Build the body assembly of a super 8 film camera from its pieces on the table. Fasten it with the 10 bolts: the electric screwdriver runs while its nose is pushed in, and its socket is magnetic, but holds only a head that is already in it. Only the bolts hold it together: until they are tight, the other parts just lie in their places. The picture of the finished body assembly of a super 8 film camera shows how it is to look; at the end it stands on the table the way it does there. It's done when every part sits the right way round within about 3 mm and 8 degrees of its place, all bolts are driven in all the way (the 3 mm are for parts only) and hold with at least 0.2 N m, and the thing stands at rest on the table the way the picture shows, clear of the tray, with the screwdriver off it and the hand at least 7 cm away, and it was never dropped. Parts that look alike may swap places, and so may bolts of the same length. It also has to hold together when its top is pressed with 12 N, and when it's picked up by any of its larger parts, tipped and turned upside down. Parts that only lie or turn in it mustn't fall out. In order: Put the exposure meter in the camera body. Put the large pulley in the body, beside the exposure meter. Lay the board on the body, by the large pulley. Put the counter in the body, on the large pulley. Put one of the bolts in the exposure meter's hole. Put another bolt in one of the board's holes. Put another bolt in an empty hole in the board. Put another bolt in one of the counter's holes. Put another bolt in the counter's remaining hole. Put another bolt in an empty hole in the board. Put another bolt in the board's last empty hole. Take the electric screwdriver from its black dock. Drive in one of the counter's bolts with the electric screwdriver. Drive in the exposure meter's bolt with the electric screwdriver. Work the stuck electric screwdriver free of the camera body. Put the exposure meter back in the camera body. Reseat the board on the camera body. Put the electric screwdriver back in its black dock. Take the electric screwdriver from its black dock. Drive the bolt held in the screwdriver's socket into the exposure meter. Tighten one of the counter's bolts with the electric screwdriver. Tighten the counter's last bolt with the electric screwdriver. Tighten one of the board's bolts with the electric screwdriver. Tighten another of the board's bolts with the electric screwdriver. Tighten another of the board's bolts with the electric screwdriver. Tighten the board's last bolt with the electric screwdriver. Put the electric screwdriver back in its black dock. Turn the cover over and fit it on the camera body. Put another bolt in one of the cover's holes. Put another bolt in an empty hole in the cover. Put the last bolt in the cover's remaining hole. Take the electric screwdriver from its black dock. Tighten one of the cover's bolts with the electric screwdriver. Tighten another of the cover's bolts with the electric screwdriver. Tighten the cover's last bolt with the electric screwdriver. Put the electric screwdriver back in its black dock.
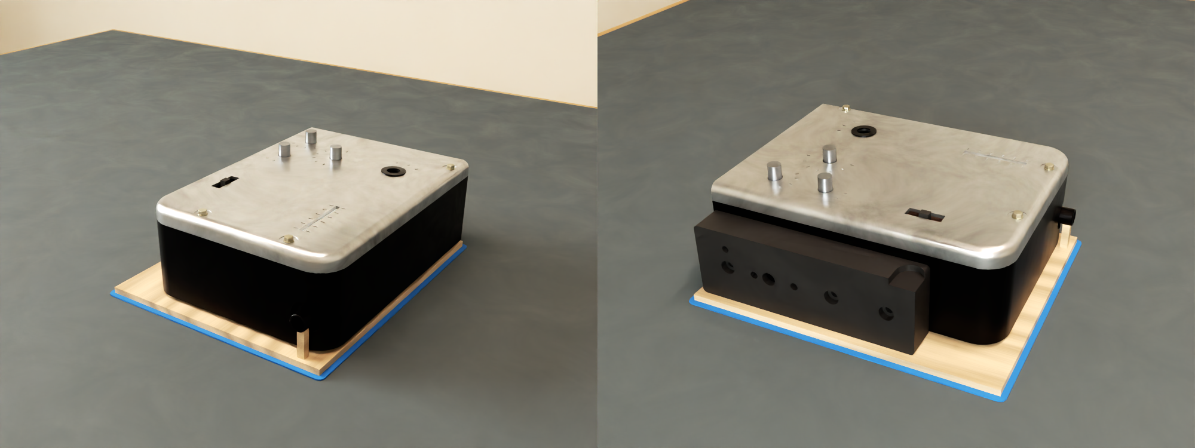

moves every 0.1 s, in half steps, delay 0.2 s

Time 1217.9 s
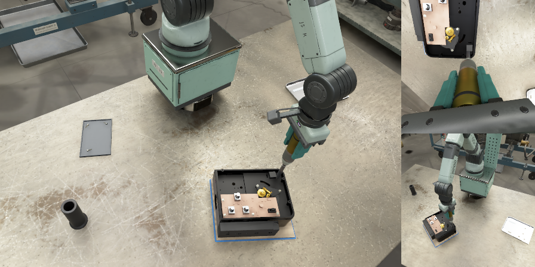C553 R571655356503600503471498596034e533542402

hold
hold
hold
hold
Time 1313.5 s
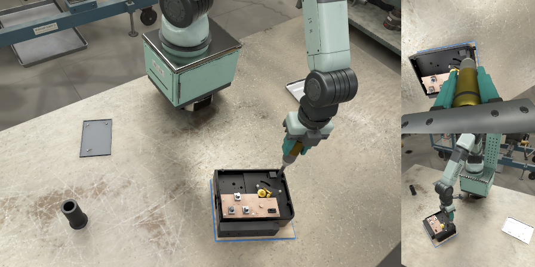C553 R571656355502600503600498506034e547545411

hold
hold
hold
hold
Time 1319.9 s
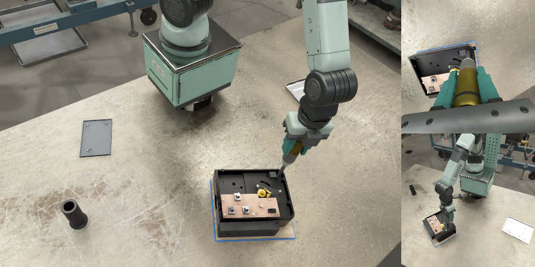C553 R571656355502600503600498506034e547545411

hold
hold
hold
hold
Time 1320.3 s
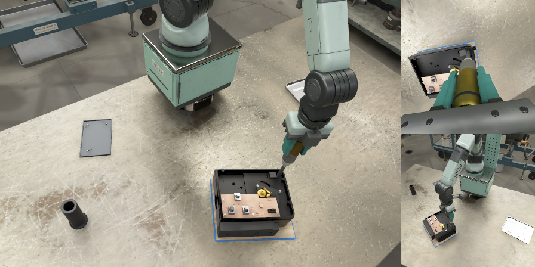C553 R571656355502600503600498506034e547545411

hold
hold
hold
hold
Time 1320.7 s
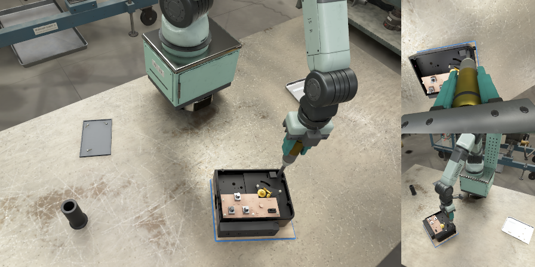C553 R571656355502600503600498506034e547545411

hold
R498520501498500497500
R497520502499500494500
R496520500499500491500
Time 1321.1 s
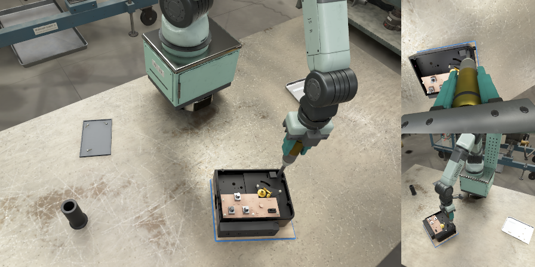C553 R571656355502600503600498506034e547545411

R496522500499500491500
R497522502499500491500
R497522502498500489500
R497522502500500488500
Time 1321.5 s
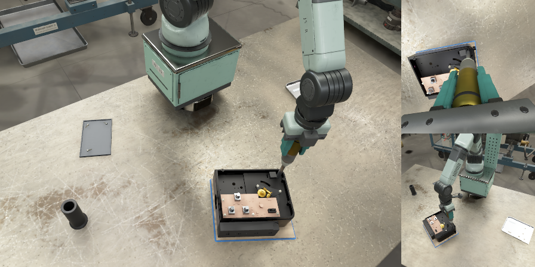C553 R570656355505600503600495506034e545544411

hold
hold
hold
hold
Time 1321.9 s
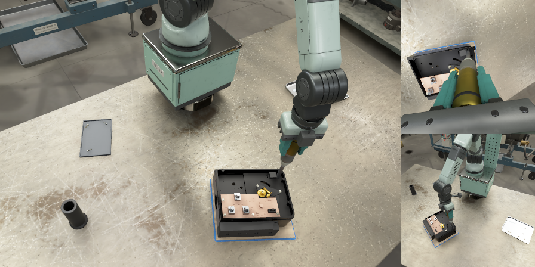C553 R569656355507600502600493506034e544543410

hold
hold
hold
R500522500
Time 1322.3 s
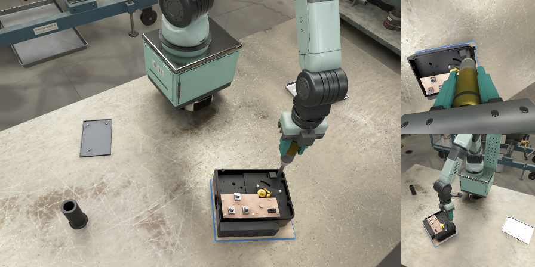C553 R569656355507600502600493506034e544543410

hold
hold
hold
hold
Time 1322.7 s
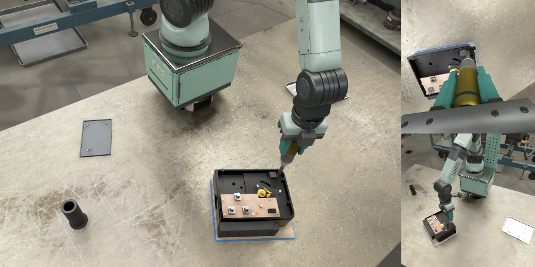C553 R569656355507600503600493506034e544543410

hold
hold
hold
hold
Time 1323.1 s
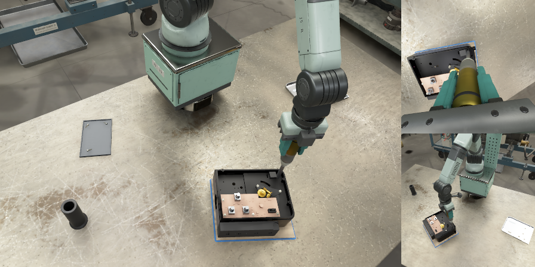C553 R569656355507600503600493506034e544543410

hold
hold
hold
hold
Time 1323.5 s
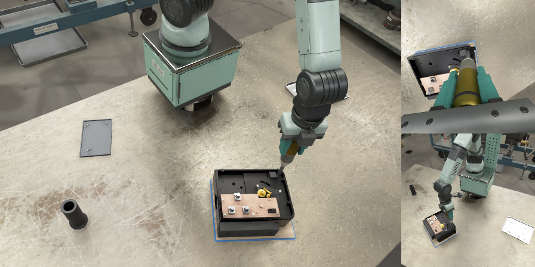C553 R569656355507600503600493506034e544543410

hold
hold
hold
hold
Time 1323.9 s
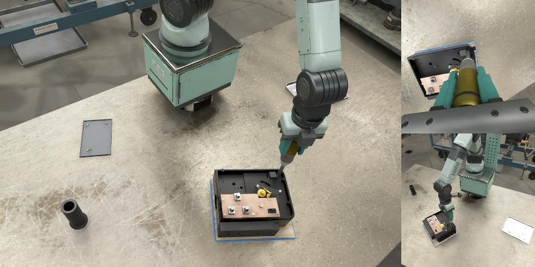C553 R569656355507600503600493506034e544543410

hold
hold
hold
hold
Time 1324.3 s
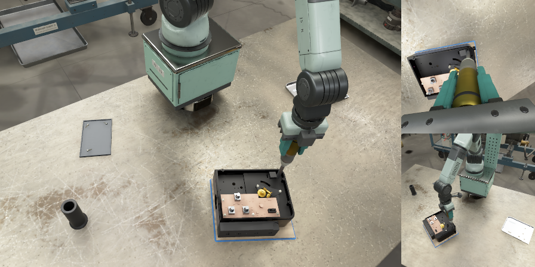C553 R569657355507600503600493507034e544543410

hold
hold
hold
hold
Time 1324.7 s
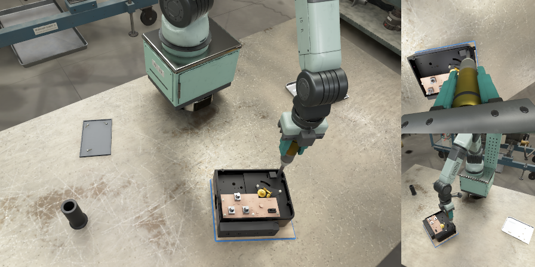C553 R569657355507600503600493506034e544543410

hold
hold
hold
hold
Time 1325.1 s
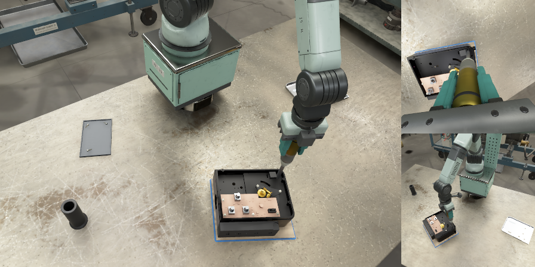C553 R569657355507600503600493506034e544543410

hold
hold
hold
hold
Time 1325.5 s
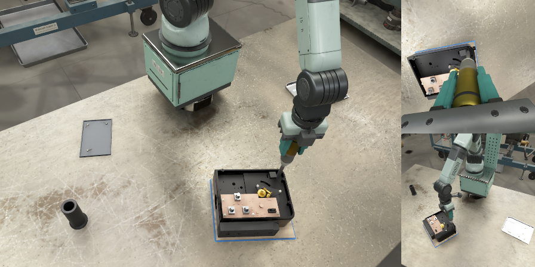C553 R569657355507600502600493506034e544543410

hold
hold
hold
hold
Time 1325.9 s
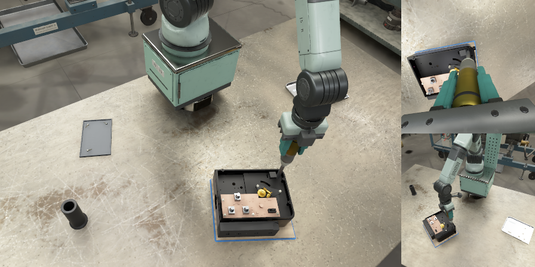C553 R569657355507600503600493506034e544543410

hold
hold
hold
hold
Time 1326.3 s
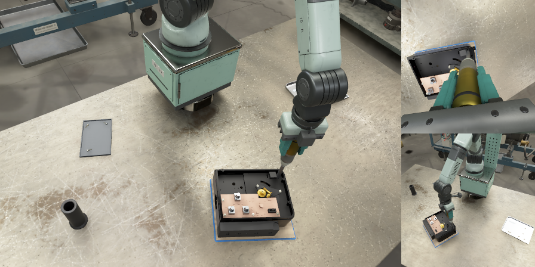C553 R569657355507600503600493506034e544543410

hold
hold
hold
hold
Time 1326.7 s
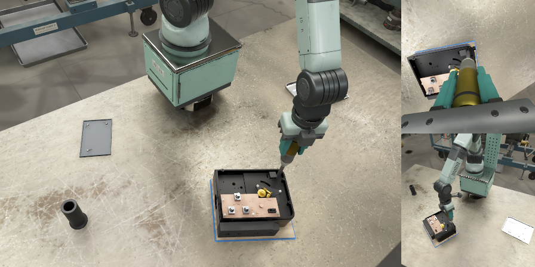C553 R569657355507600503600493506034e544543410

hold
hold
hold
hold
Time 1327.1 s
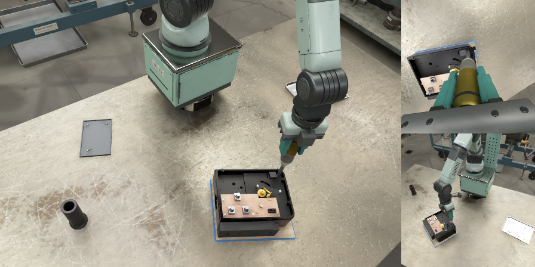C553 R569657355507600503600493506034e544543410

hold
hold
hold
hold
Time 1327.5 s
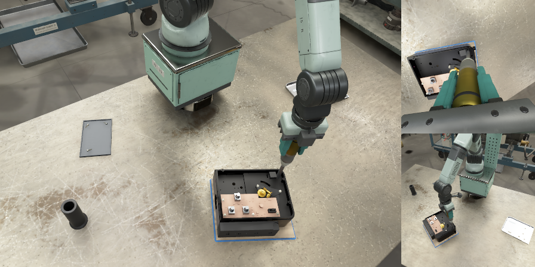C553 R569657355507600503600493506034e544543410

hold
hold
hold
hold
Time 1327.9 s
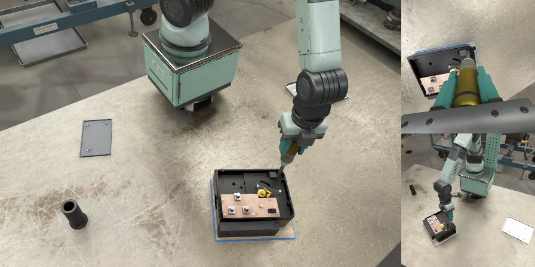C553 R569657355507600503600493506034e544543410

hold
hold
hold
hold
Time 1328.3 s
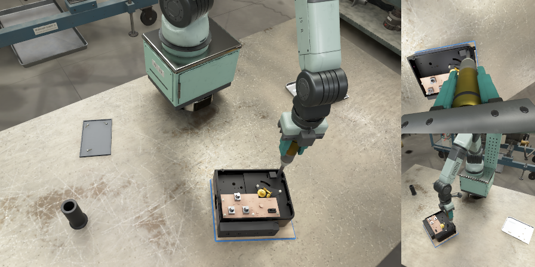C553 R569657355507600503600493506034e544543410

hold
hold
hold
hold
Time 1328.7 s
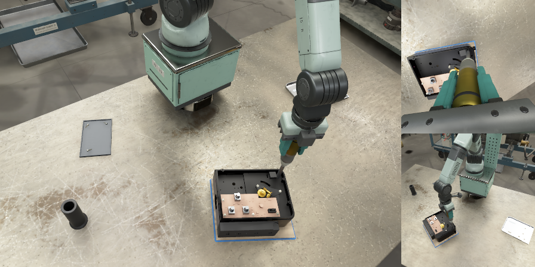C553 R569657355507600503600493506034e544543410

hold
hold
hold
hold
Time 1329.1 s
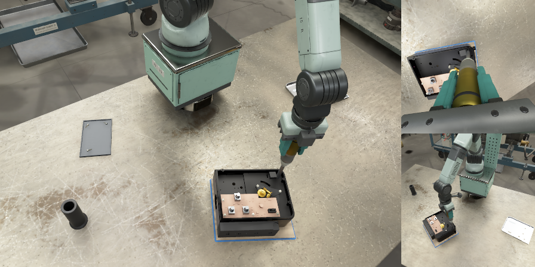C553 R569657355507600503600493506034e544543410

hold
hold
hold
hold
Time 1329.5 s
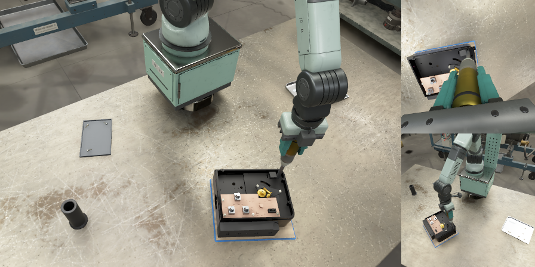C553 R569657355507600503600493506034e544543410

hold
hold
hold
hold
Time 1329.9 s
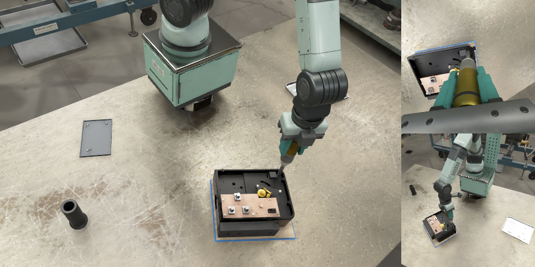C553 R569657355507600503600493506034e544543410

hold
hold
R498522501500500488500
R496524500500500486500
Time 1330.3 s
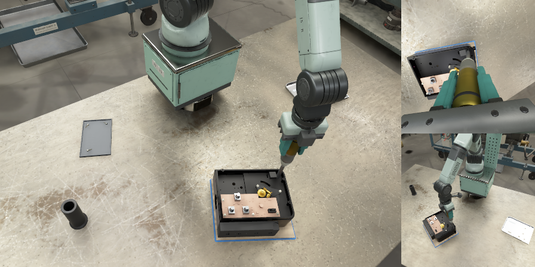C553 R569657355507600503600493506034e544543410

R494524501500502486500
R494524501501502483500
R491524501502500480500
R491526501502500480500
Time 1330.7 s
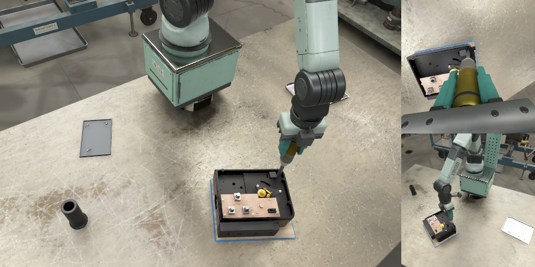C553 R569657355508600502599492506034e543543410

R493526500
R493526500503502482500
hold
hold
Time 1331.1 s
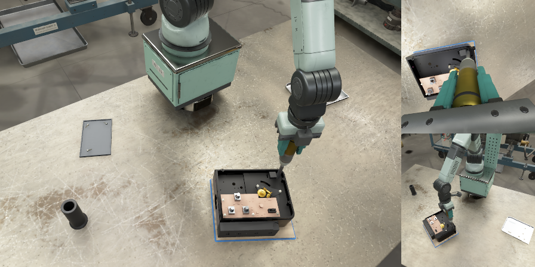C553 R568657355510600502599490507034e542542410

hold
hold
hold
hold
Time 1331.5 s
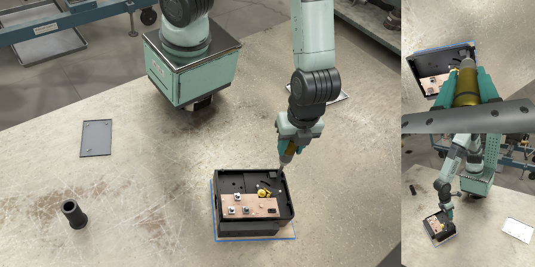C553 R568657355510600502599490507034e542542410

hold
hold
hold
hold
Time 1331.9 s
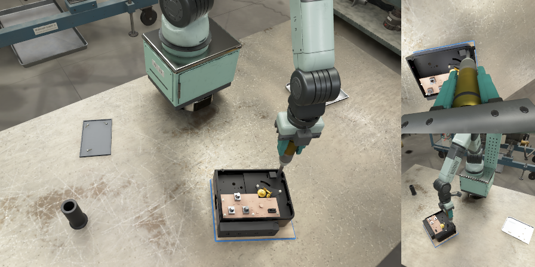C553 R568657355510599501599490507034e542542410

hold
hold
hold
hold
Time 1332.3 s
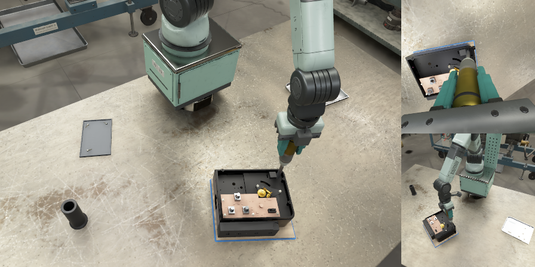C553 R568657355510599501599490507034e542542410

hold
hold
hold
hold
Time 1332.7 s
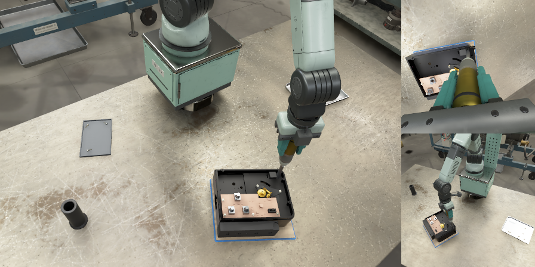C553 R568657355510600501599490507034e542542410

hold
hold
hold
hold
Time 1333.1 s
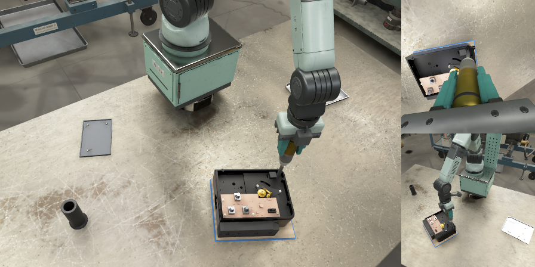C553 R568657355510600501599490507034e542542410

hold
hold
hold
hold
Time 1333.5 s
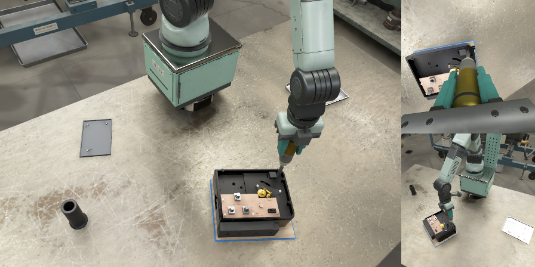C553 R568657355510599501599490507034e542542410

hold
hold
hold
hold
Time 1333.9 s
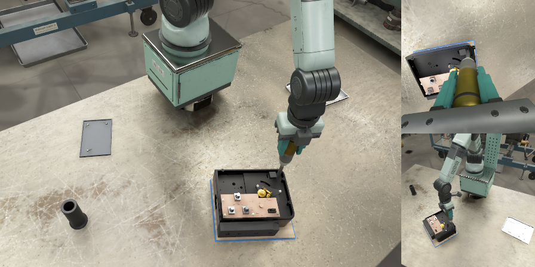C553 R568657355510600501599490507034e542542410

hold
hold
hold
hold
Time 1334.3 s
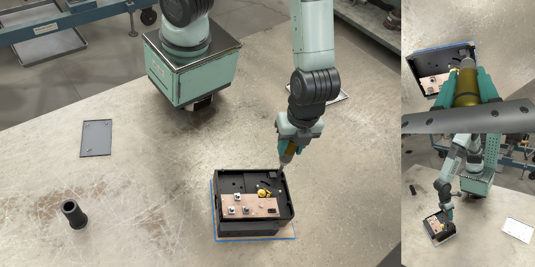C553 R568657355510600501599490507034e542542410

hold
hold
hold
hold
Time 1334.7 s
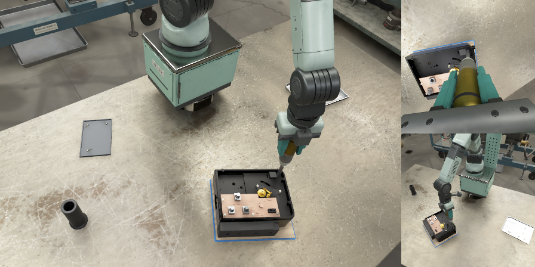C553 R568657355510599501599490507034e542542410

hold
hold
hold
hold
